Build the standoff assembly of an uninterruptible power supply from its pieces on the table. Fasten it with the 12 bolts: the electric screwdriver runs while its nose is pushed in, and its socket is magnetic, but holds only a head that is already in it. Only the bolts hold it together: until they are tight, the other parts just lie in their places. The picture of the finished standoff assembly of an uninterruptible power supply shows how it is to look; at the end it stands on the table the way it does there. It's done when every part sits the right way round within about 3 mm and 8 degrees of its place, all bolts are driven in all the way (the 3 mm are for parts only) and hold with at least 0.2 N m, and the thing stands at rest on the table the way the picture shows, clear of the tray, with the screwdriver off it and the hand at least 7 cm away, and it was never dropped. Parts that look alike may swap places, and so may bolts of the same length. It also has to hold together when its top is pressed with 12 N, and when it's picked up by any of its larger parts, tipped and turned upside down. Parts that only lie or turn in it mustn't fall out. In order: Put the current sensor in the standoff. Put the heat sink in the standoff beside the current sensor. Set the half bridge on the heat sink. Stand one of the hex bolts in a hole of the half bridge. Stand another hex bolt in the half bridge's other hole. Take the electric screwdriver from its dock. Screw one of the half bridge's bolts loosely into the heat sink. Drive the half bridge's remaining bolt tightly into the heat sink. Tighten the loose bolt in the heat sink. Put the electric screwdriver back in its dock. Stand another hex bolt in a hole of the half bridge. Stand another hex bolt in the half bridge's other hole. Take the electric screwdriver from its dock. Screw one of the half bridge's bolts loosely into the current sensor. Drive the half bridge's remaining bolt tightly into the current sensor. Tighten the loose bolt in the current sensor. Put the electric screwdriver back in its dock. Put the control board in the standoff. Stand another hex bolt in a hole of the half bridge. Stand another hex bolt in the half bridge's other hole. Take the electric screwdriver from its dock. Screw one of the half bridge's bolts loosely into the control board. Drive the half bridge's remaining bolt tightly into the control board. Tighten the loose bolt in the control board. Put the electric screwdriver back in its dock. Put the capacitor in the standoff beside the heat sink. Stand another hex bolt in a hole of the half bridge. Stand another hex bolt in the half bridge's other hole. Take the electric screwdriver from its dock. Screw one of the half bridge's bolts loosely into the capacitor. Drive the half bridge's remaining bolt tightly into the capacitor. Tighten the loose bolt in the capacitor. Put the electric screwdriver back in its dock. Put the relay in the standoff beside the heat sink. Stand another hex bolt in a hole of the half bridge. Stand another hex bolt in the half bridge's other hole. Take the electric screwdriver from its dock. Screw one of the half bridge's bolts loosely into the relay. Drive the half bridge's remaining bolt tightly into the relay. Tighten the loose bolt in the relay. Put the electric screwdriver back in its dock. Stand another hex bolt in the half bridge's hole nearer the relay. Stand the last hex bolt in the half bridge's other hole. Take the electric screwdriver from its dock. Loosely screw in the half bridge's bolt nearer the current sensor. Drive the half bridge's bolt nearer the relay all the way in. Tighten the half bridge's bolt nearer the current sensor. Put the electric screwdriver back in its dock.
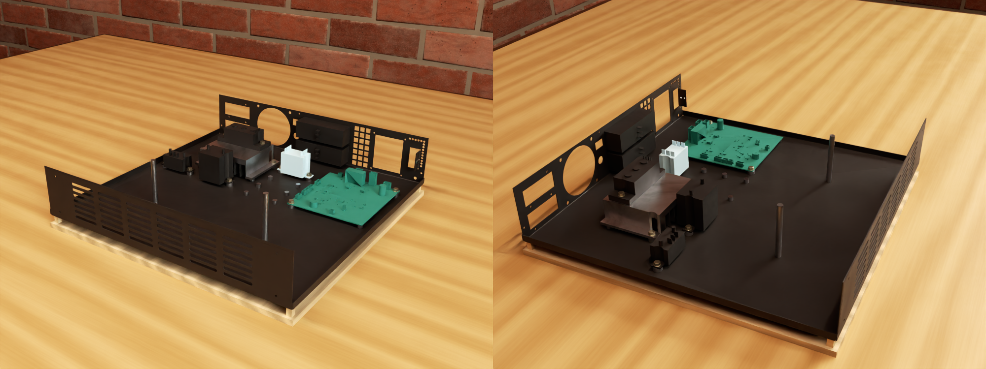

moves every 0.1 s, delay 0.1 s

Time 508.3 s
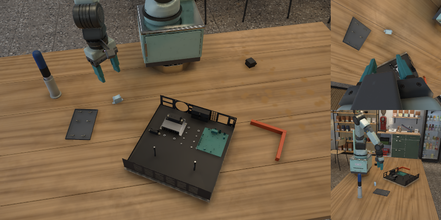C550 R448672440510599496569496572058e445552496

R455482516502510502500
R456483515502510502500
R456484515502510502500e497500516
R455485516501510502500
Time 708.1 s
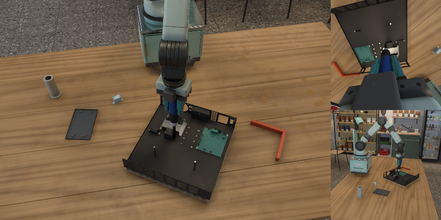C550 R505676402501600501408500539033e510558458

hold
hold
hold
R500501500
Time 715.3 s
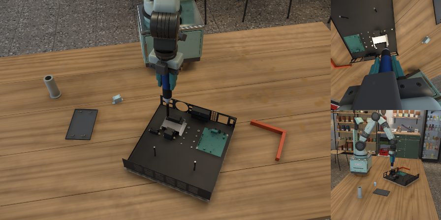C550 R499667422501600501408500539033e505546474

hold
hold
hold
hold
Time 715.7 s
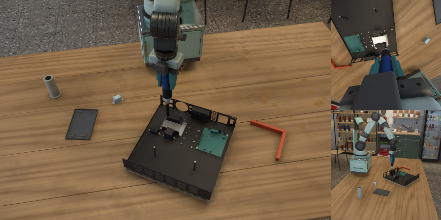C550 R499667422500600501408500539033e505546474

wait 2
R500500500
R500501500500498500500
R499501501500488500500
R498501501500476500500
R499501502500471500500
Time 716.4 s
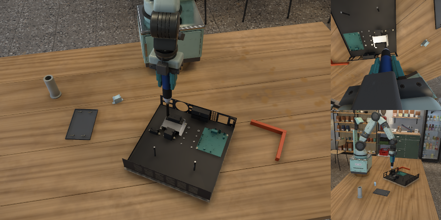C550 R499667422501600501404500527033e505546474

R501501502500470501500
R502501501501470501500
R502501500501470500500
R501501499501471500500
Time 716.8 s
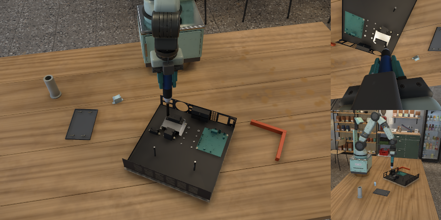C550 R499668422500600501402500481033e501546474

R501499497500471500500
R500499497500471500500
R498499498500471500500
R497499499499471499500
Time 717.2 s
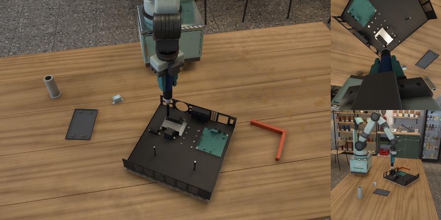C550 R499668421499600502420501440033e499546473

R497499500499471500500
R498499501499470501500
R498499502499470501500
R499499501499470501500
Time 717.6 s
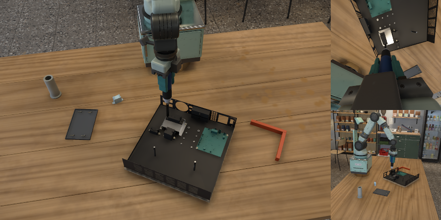C550 R499668422501600501455501411033e494546473

R501499500500472501500
R501499499500483502500
hold
hold
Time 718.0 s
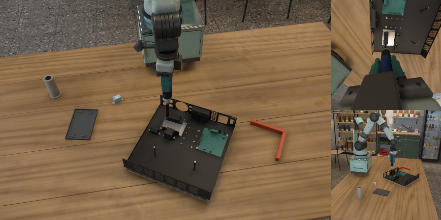C550 R499668422499600501486501401033e492546473

hold
hold
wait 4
R500498500
R500495500
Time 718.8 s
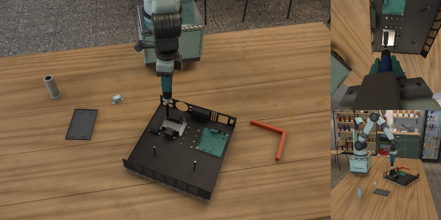C550 R499668422499600501485501401033e492546473

R500493500
R499493500
R499493500
R498493501
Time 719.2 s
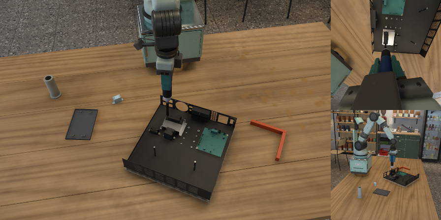C550 R499666422499600501485501401033e492545474

R497493501
R497492501
R498489501500501500500
R499486500500503500500
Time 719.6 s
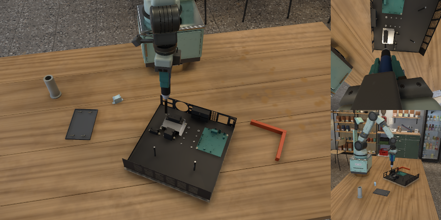C550 R498663422499600501485500401033e492544477

R499486497500510500500
R499491493500521500500
R498498491500528500500
R497502490500532500500
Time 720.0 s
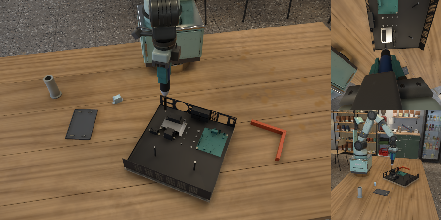C550 R497658421499600501469500405033e493543479

R497504490500533500500
R497505489500533500500
R497505489500533500500
R498504489499534500500
